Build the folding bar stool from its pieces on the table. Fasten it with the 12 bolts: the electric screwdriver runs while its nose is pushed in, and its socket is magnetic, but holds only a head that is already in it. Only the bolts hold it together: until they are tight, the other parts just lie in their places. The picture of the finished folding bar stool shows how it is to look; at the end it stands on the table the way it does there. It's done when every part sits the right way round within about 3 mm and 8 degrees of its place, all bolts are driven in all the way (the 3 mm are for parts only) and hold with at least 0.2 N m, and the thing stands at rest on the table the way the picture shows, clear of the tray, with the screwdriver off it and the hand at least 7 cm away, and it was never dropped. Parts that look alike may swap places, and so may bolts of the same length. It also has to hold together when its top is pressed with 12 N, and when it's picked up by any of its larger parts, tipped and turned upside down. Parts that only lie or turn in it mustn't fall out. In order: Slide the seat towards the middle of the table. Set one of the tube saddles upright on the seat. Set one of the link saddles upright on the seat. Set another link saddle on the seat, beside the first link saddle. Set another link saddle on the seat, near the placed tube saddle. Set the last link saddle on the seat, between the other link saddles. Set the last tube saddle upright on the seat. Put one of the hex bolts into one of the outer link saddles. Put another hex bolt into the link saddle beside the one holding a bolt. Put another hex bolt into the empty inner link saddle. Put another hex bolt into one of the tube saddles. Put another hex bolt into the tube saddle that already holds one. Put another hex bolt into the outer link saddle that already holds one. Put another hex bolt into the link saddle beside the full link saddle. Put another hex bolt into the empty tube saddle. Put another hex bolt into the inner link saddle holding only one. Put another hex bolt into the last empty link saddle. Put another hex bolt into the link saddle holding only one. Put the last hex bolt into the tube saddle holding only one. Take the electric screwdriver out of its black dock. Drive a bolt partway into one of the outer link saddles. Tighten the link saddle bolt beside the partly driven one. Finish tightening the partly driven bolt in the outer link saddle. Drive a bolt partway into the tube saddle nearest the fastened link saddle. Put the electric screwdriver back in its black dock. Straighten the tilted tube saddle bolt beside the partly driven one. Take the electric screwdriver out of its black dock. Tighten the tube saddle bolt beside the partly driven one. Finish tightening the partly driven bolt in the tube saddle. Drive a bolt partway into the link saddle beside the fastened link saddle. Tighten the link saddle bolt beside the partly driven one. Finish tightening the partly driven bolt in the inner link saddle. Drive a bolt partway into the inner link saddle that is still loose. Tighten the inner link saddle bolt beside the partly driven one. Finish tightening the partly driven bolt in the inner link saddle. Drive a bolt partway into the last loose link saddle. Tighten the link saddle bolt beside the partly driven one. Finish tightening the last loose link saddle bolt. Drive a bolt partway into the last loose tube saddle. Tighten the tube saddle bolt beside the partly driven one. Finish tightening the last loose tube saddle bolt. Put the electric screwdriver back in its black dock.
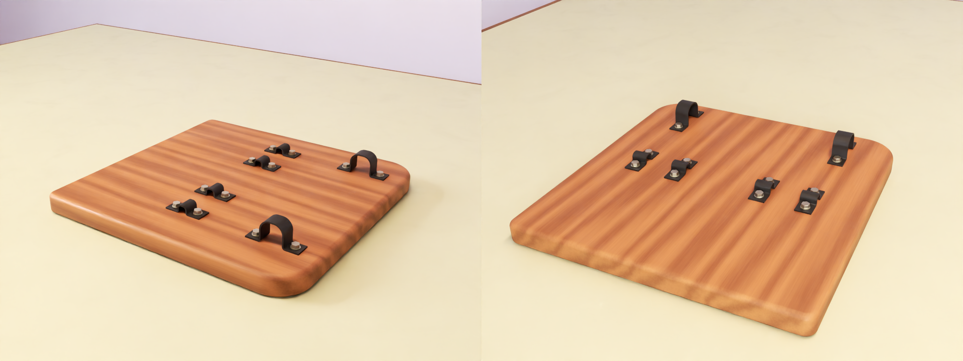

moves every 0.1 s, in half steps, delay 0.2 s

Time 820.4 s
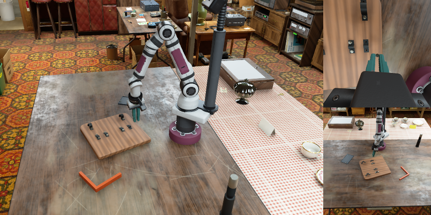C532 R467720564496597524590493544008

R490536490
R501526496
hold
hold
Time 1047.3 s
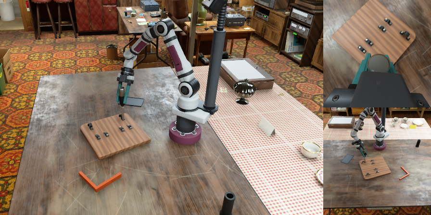C532 R449702580482587454407500536032

hold
hold
hold
hold
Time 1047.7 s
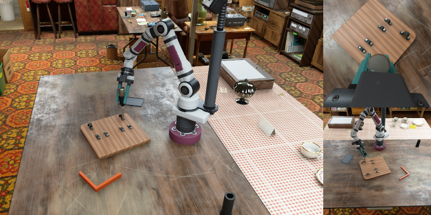C532 R449702580482587454407500536032

hold
hold
hold
hold
hold
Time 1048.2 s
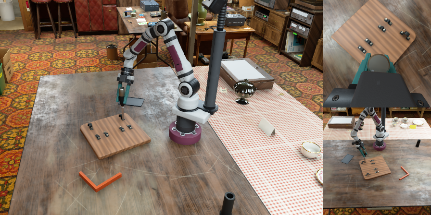C532 R449702580482587454407500536032

hold
hold
hold
hold
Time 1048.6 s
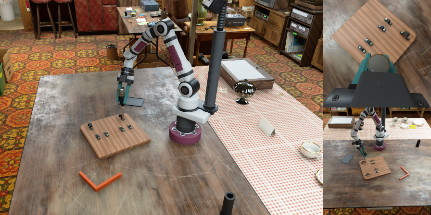C532 R449702580482587454407500536032

hold
hold
hold
hold
R500494502
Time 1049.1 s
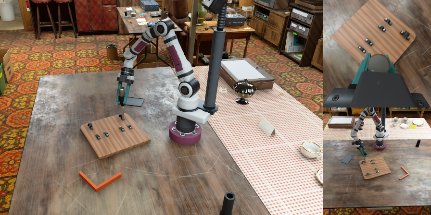C532 R449702580482587454407500536032

R500482502
R500472502
R500466502
R491470512
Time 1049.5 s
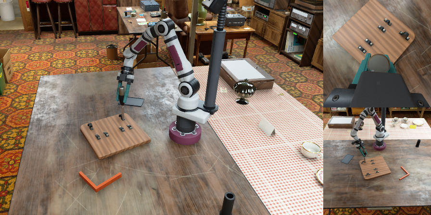C532 R449700580482587454407500536032

R481476529
R475486538
R478496536
R484502525
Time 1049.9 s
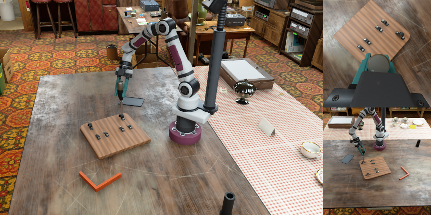C532 R446695584482587454407500536032

hold
hold
R500498500
hold
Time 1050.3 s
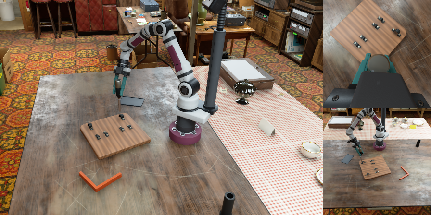C532 R444695588482587454407500536032

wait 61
R507504506497500505500
R515510514491500514500
R521514517487500520500
R523516515487500522500
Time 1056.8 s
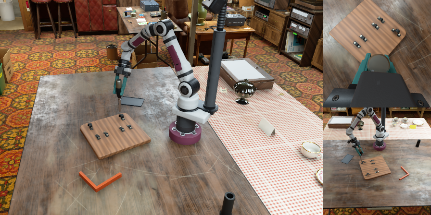C532 R445696589480586453407498536032

R518514510491500514500
R507510506
R502506502
R500502500
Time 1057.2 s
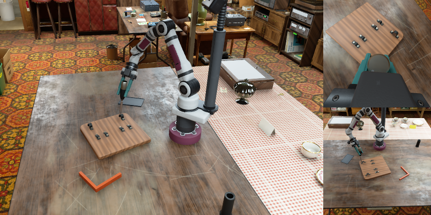C532 R449699591469578446408489537032

hold
hold
hold
R500498500500500502500
hold
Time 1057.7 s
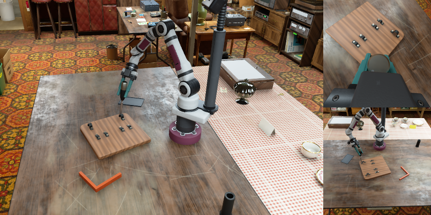C532 R448700591470578446407489536032

hold
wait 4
R502498498
hold
hold
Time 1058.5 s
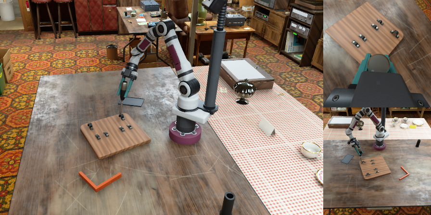C532 R448699591469578446408488536032

R500500500
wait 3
R500500500
R498506500
R498512498
R498510498
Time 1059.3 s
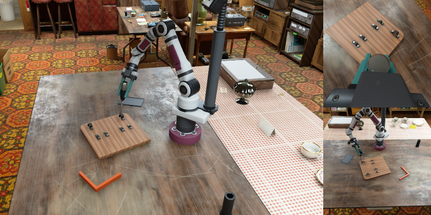C532 R449700591469578446408488536032

R500504500
hold
hold
hold
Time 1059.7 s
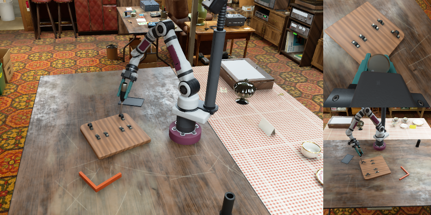C532 R448701591469578445408489536032

hold
hold
hold
hold
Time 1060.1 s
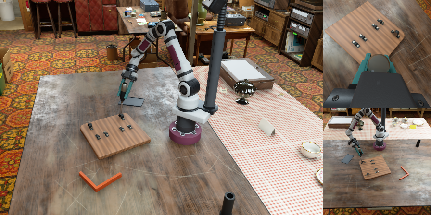C532 R449701591469578445408489536032

hold
hold
hold
hold
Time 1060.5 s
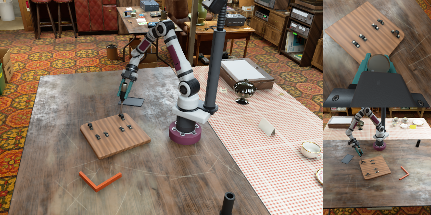C532 R449701591469578445408489536032

R500496500
R500490502
hold
hold
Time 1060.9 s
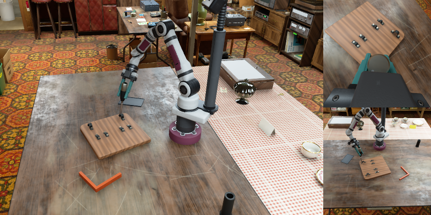C532 R449701591469578446408489536032

R500498500
hold
hold
hold
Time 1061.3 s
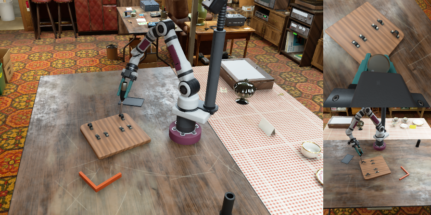C532 R448700591469578446408488536032

hold
hold
hold
hold
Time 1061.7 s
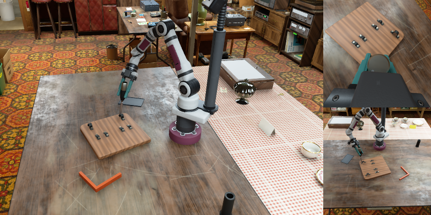C532 R448700591469578446408488536032

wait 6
R500496500
R502488500
R500480500500498498500
R495474495503496495500
R490474492506494489500
R486482489510492484500
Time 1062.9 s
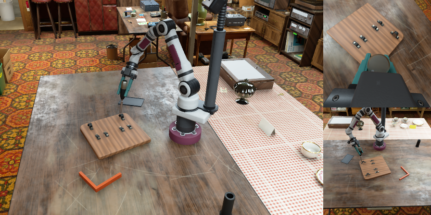C532 R448697591470579446407489536032

R482492488510492484500
R482500488509492486500
R485502493508496492500
hold
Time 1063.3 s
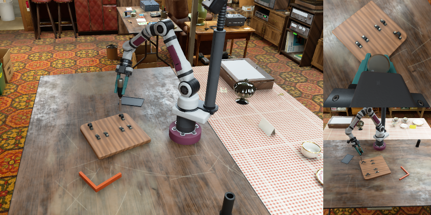C532 R445694588482585450405498530032

R498500500
R500498500500500500500
hold
hold
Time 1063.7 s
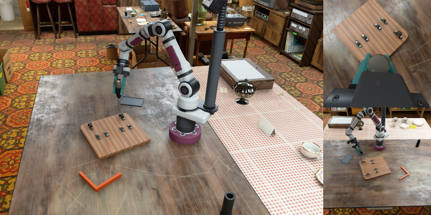C532 R444695588485587453404499529032

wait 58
R500500500
R500506502
R502514502
R502518502
R502518502
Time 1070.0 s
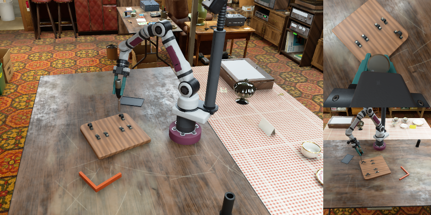C532 R444696588485587453404499529032

R500514502
R500512502
hold
R502502500
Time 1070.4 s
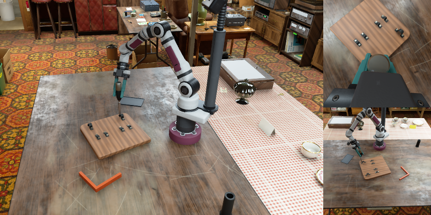C532 R444699588485587453404499529032

hold
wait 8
R500498498
R501498496
hold
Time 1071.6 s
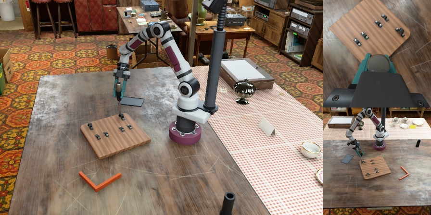C532 R444700588485587453404499529032

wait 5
R500500500
R500504500
R500508500
R500508500
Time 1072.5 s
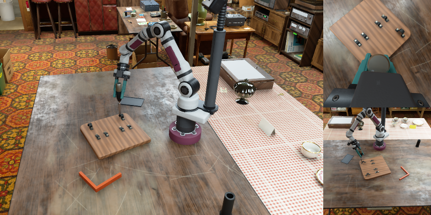C532 R444700588485587453404499529032

hold
hold
hold
hold
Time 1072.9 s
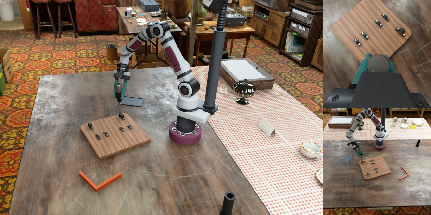C532 R444701588485587453404500529032

R500502500500500500500
hold
hold
hold
hold
